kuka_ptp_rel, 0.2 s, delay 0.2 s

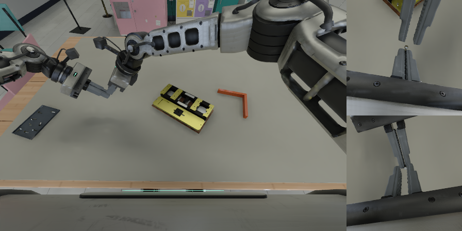R joints 94 -6 -109 70 -60 34 151, 439 226 132, 0 67 -74, 100 0 0, 12. L joints 69 68 -82 90 -52 66 -82, 440 256 103, 0 -71 -71, -100 0 0, 2. Torso joints 361. Base. Head 0 57. Camera 110 0 460, 55 0 -84, 0 -100 0

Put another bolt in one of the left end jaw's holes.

R: PTP_REL {A1 -0.96, A2 -1.19, A3 -0.13, A4 -1.64, A5 -0.03, A6 -0.09, A7 -0.53}
L: PTP_REL {A1 0.02, A2 0.01, A3 -0.01, A4 0.06, A5 -0.04, A6 -0.02, A7 0.07}
L: GRIP(3.4)
